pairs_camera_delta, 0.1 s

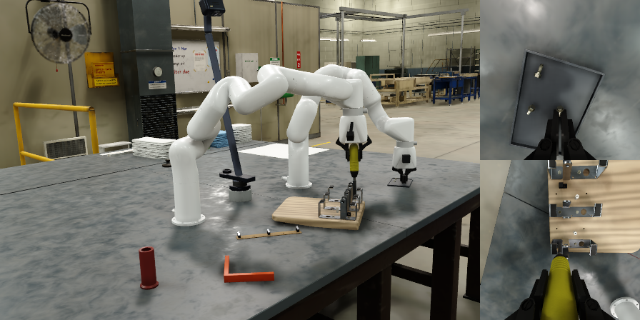R 433 -20 1685, 7 99 16, -93 0 36, 33. L 768 84 2081, 4 98 19, 98 -1 -18, 3. Camera 538, -4 -98 -19

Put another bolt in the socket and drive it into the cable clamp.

R: position x=+2 y=+0 z=+0 rotation rx=+0.2 ry=+0.0 rz=-0.1 grip=-33 | L: position x=+0 y=+1 z=+0 grip=-3
